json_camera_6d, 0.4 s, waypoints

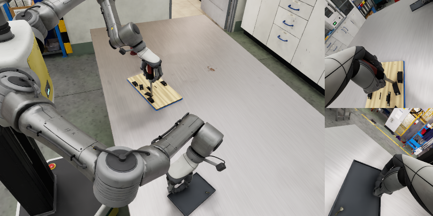R 60 291 851, 2 76 65, -91 28 -30, 0, tips 19 45 122, 20 57 122, 7 48 70, -11 45 62. L -53 -145 1157, -2 71 70, -92 -28 26, 20, tips 15 -30 134, 26 -65 134, 7 -66 135, -11 -47 60. Base. Camera 794, 0 -74 -67
{"right": {"position": [0.060, 0.291, 0.851], "rotation": [0.413, 0.589, -0.695, -0.911, 0.282, -0.302], "gripper": 0.000, "thumb": [0.019, 0.045, 0.122], "index": [0.020, 0.057, 0.122], "middle": [0.007, 0.048, 0.070], "ring": [-0.011, 0.045, 0.062]}, "left": {"position": [-0.053, -0.145, 1.157], "rotation": [-0.383, 0.645, -0.661, -0.924, -0.283, 0.258], "gripper": 0.020, "thumb": [0.015, -0.030, 0.134], "index": [0.026, -0.065, 0.134], "middle": [0.007, -0.066, 0.135], "ring": [-0.011, -0.047, 0.060]}, "base": [0.000, 0.000, 0.000]}

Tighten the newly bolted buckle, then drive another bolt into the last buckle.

{"right": {"position": [0.060, 0.293, 0.853], "rotation": [0.398, 0.593, -0.700, -0.917, 0.271, -0.291], "gripper": 0.000, "thumb": [0.019, 0.048, 0.121], "index": [0.020, 0.054, 0.121], "middle": [0.007, 0.048, 0.070], "ring": [-0.011, 0.045, 0.062]}, "left": {"position": [-0.053, -0.146, 1.156], "rotation": [-0.379, 0.642, -0.666, -0.925, -0.282, 0.255], "gripper": 0.005, "thumb": [0.006, -0.061, 0.122], "index": [0.023, -0.051, 0.129], "middle": [0.007, -0.056, 0.131], "ring": [-0.011, -0.047, 0.060]}, "base": [0.000, -0.001, 0.000]}
